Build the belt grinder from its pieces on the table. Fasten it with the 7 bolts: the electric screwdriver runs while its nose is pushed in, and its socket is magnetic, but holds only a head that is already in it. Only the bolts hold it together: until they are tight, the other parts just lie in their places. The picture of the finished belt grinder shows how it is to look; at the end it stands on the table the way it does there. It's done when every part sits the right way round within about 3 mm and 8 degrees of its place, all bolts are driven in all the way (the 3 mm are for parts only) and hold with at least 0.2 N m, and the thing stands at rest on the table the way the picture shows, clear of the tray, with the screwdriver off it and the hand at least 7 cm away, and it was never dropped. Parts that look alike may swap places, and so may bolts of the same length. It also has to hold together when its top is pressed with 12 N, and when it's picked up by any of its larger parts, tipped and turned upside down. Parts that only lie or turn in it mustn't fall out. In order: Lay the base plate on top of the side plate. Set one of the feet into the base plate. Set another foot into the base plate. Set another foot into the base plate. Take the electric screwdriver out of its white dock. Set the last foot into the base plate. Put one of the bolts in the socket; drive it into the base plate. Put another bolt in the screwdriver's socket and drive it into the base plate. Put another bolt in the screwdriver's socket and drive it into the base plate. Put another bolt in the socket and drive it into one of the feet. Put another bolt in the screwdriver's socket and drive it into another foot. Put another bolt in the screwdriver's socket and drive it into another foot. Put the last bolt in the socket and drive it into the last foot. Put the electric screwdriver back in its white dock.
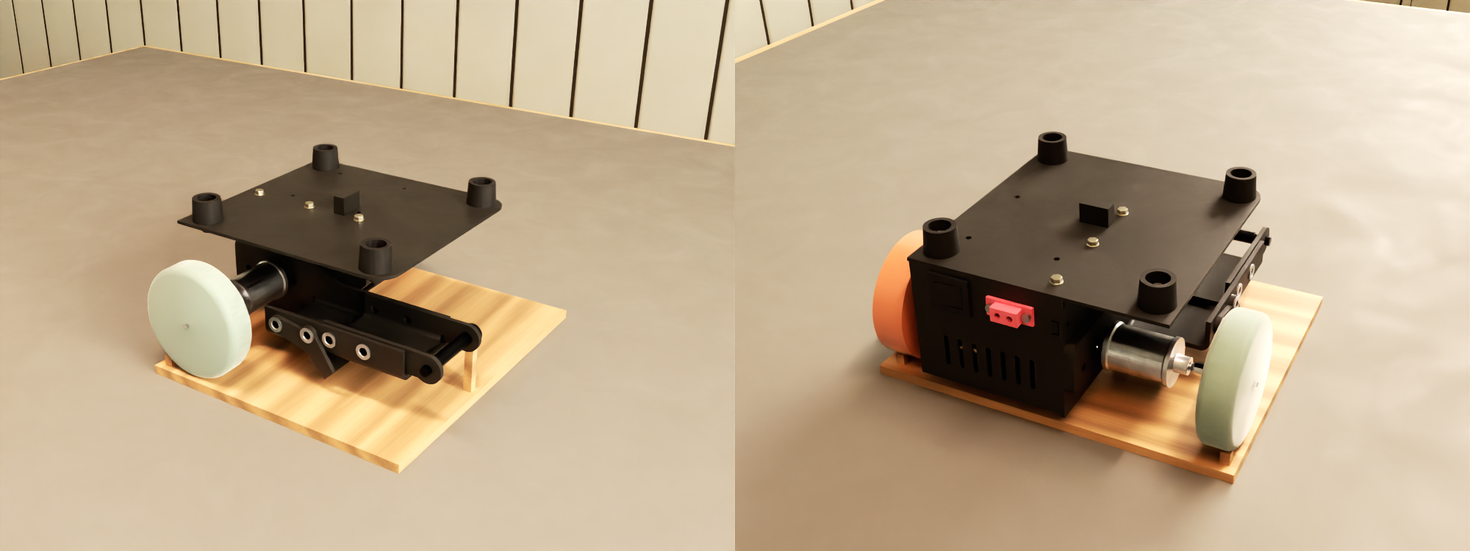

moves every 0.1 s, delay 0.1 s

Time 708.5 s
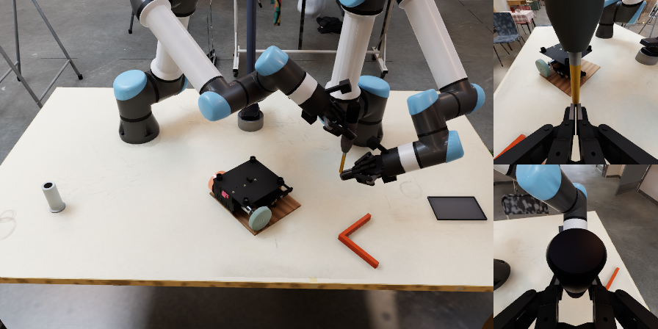C541 R568663474576563485481499402033 L570702473415550517519501598002

R500504500
hold
hold
R500500499
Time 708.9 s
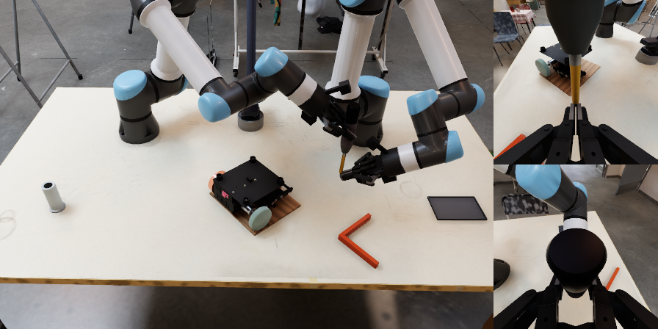C541 R568664474576563485481499402033 L570702474415550517520501598002

R500498499
R500498500
hold
hold
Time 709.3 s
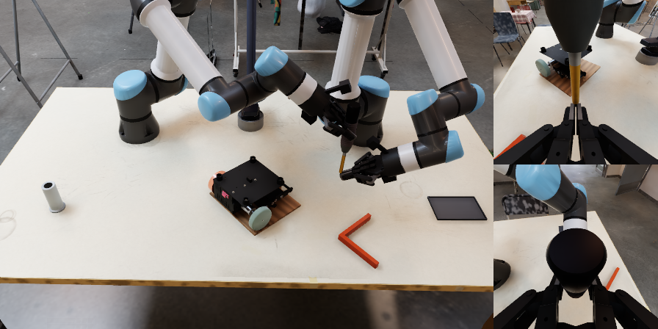C541 R568663474576563485481500402033 L570702473415550516519501598002

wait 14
R500499500
R501498500
R501497500
hold
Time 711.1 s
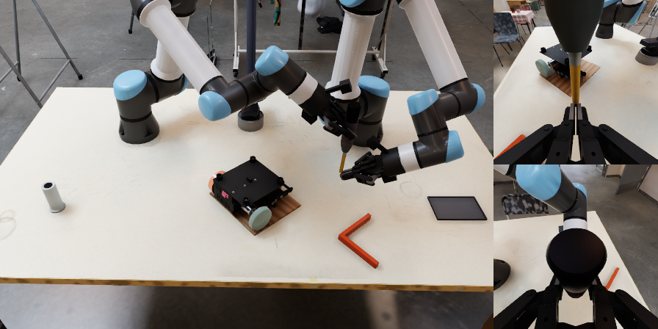C541 R569663474576563485481500402033 L570701473415550517519501598002

hold
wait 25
R499499500
R499500500
hold
